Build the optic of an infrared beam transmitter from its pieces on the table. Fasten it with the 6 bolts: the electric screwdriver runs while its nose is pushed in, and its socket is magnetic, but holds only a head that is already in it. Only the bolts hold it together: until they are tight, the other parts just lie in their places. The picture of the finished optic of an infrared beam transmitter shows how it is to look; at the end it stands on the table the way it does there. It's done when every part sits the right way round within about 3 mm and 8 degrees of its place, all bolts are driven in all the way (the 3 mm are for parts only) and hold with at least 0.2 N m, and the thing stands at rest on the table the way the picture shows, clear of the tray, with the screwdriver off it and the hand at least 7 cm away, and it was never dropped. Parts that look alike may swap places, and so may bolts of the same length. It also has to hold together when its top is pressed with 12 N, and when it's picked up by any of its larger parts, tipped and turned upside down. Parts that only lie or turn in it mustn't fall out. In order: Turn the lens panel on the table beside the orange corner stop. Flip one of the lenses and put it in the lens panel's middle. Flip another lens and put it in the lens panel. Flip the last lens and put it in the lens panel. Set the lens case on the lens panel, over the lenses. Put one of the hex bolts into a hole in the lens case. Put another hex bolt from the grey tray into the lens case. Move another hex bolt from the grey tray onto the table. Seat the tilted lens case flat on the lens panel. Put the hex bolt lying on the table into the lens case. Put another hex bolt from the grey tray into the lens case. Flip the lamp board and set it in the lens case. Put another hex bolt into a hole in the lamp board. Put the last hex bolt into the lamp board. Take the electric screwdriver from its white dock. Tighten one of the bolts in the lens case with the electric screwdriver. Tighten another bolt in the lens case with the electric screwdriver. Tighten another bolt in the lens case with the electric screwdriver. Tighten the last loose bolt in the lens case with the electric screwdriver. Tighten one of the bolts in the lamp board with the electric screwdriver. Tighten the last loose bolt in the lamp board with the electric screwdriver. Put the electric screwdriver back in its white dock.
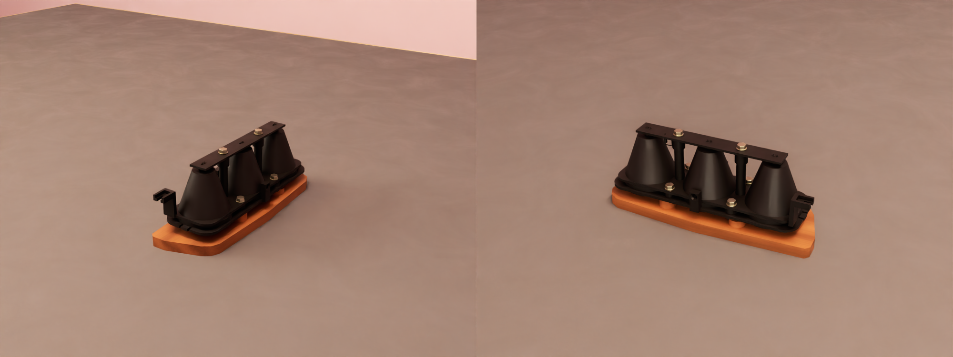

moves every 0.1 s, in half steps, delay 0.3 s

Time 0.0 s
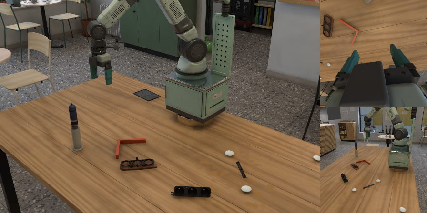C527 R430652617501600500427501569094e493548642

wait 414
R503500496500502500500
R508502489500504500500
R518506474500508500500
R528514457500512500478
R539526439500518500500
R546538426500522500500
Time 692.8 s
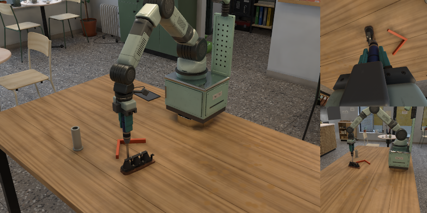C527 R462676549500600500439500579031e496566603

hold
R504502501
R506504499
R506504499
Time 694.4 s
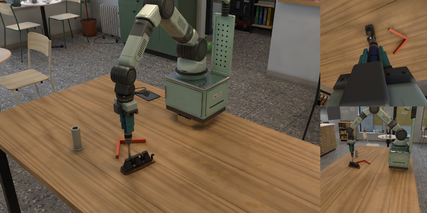C527 R464677549501600501439500579031e496567602

hold
hold
hold
hold
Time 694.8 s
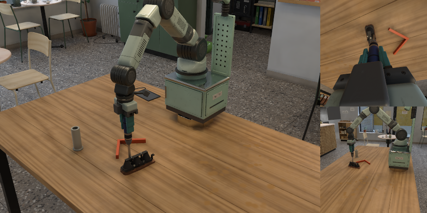C527 R464677549501600501439500579031e496567602

hold
hold
hold
hold
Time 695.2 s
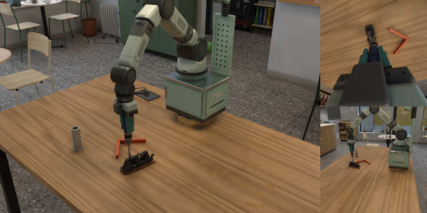C527 R464677549501600501439500579031e496567602

hold
hold
hold
hold
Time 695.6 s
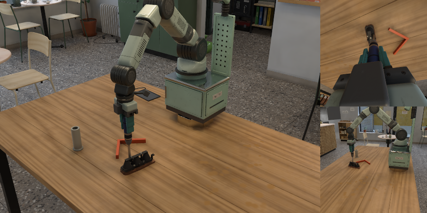C527 R464677549501600501439500579031e496567602

hold
hold
hold
hold
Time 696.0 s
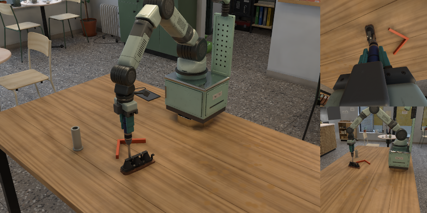C527 R464677549501600501439500579031e496567602

hold
hold
hold
hold
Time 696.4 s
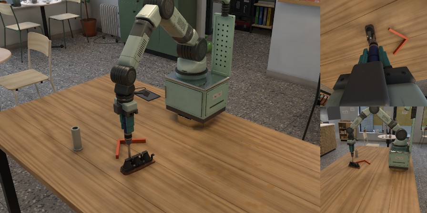C527 R464677549501600501439500579031e496567602

hold
hold
hold
hold
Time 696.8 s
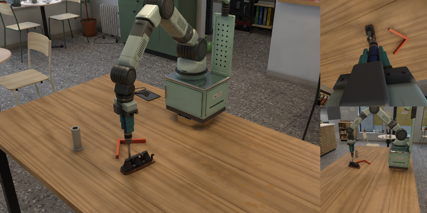C527 R464677549501600501439500579031e496567602

hold
hold
hold
hold
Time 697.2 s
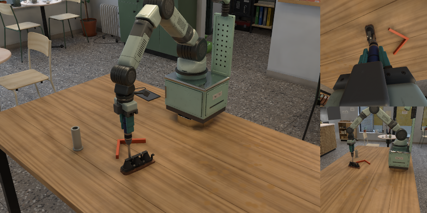C527 R464677549501600500439500579031e496567602

hold
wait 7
R498504500
R498500500
R498498500
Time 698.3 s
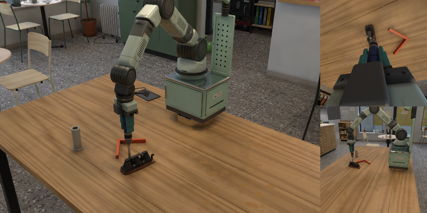C527 R464677549501600500439500579031e496567602

R498492502
R498484502
R498472500
R500462498
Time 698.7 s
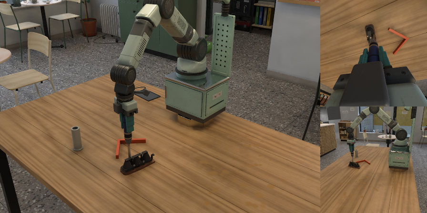C527 R464676549501600500439500579031e496566602

R498460500
R498464500500500498500
R498470500
R500478500
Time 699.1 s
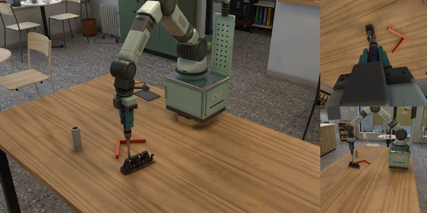C527 R463671549500600500439500579031e498564604

R500488500
hold
hold
R500498500
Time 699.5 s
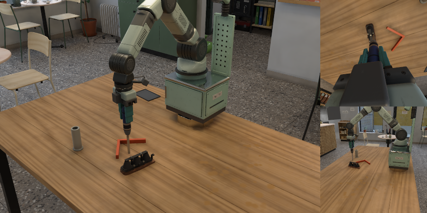C527 R463665549501600500439501579031e499562606

hold
hold
hold
hold
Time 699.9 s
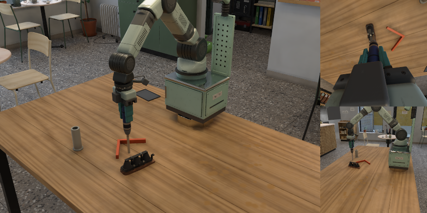C527 R463665549501600500439501579031e499562606

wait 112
R500502500
R502512500
R504526501
R504540501
R504544501
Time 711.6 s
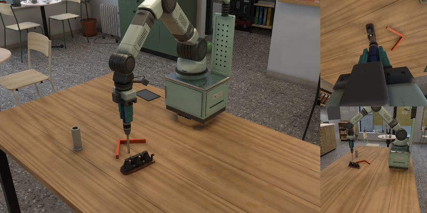C527 R463665549501600500439501579031e499562606

R504532501
R502520500
R500510498
R500506500
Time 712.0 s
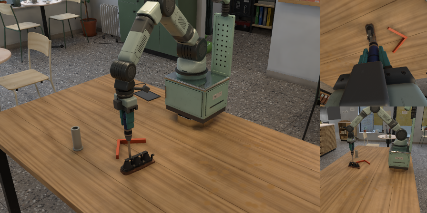C527 R464674549501600500439501579031e497564604

R498502500
hold
R496500499
R496500499
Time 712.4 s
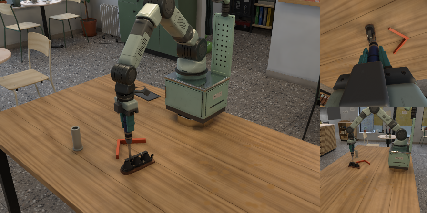C527 R464676549501600500439501579031e497566603

R494500499
R494500499
hold
hold
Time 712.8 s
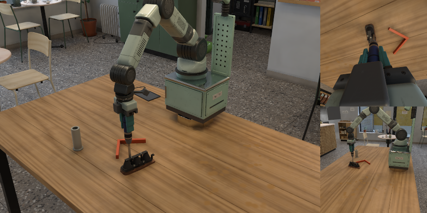C527 R464676549502600501439501579031e496566603

R502498500
hold
R502500500
hold
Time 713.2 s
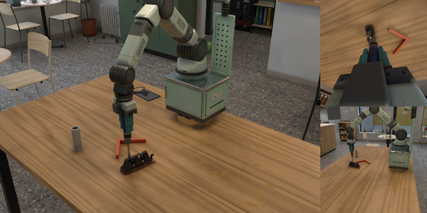C527 R463677549502600500439501579031e496567602

hold
hold
R500502500
hold
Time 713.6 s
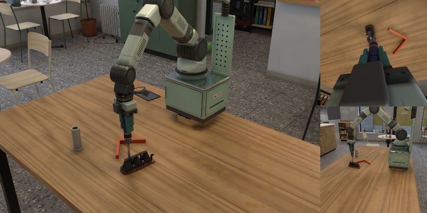C527 R463677549501600500439500579031e496566602

hold
hold
hold
hold
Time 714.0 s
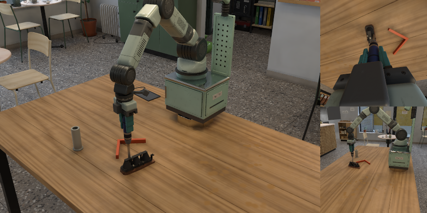C527 R463677549501600500439500579031e496566602

hold
hold
hold
hold
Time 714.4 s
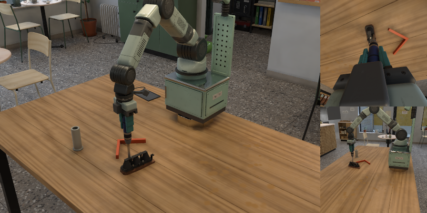C527 R463677549501600500439500579031e496566602

hold
hold
hold
hold
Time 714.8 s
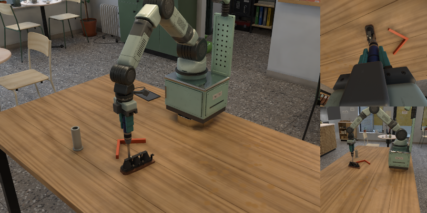C527 R463677549501600500439500579031e496566602

hold
hold
hold
hold
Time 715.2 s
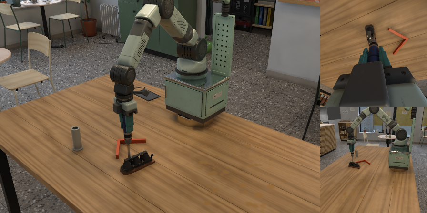C527 R463677549501600500439500579031e496566602

hold
hold
hold
hold
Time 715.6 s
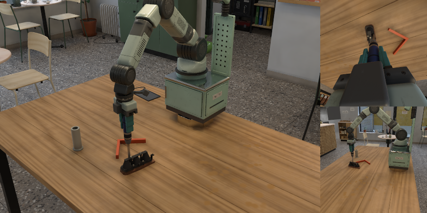C527 R463677549501600500439500579031e496566602

hold
hold
hold
hold
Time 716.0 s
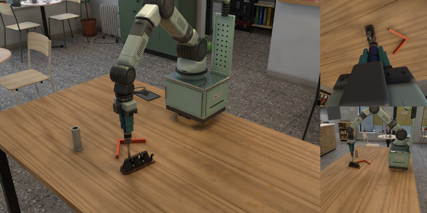C527 R463677549501600500439500579031e496566602

hold
hold
hold
hold
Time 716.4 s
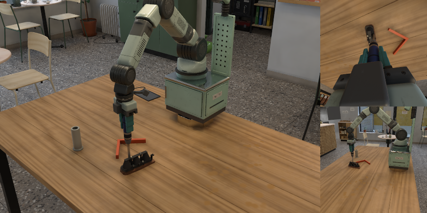C527 R463677549501600500439500579031e496566602

hold
hold
hold
hold
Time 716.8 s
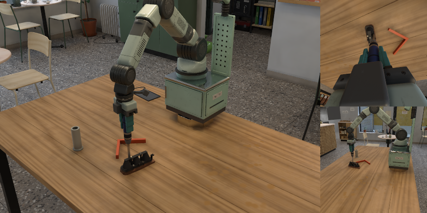C527 R463677549501600500439500579031e496566602

hold
hold
hold
hold
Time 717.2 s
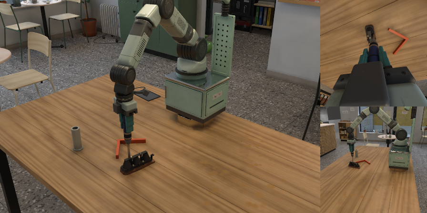C527 R463677549501600500439500579031e496566602

hold
hold
hold
hold
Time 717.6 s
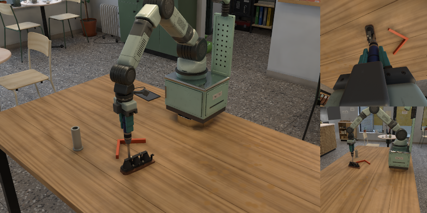C527 R463677549501600500439500579031e496566602

hold
hold
hold
hold
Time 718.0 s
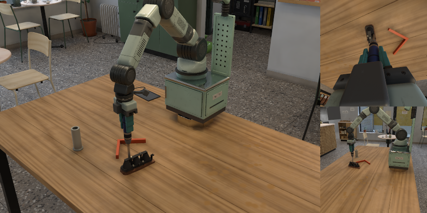C527 R463677549501600500439500579031e496566602

hold
hold
hold
hold
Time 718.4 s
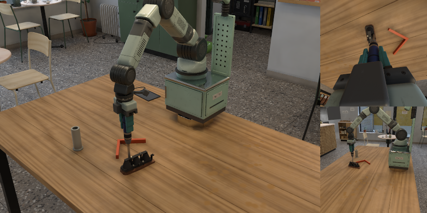C527 R463677549501600500439500579031e496566602

hold
hold
hold
hold
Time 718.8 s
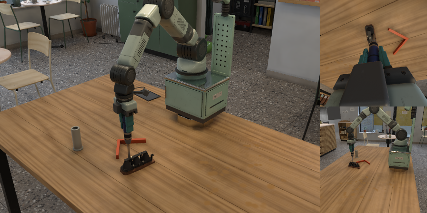C527 R463677549501600500439500579031e496566602

hold
hold
hold
hold
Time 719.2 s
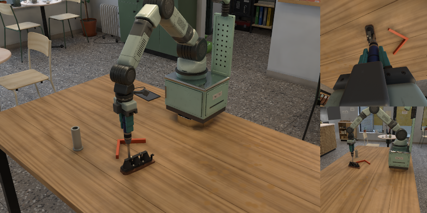C527 R463677549501600500439500579031e496566602

hold
hold
hold
hold
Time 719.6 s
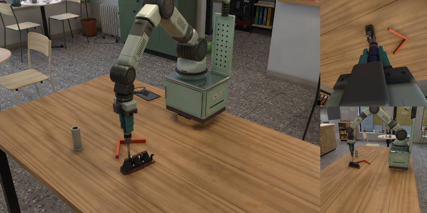C527 R463677549501600500439500579031e496566602

hold
hold
hold
hold
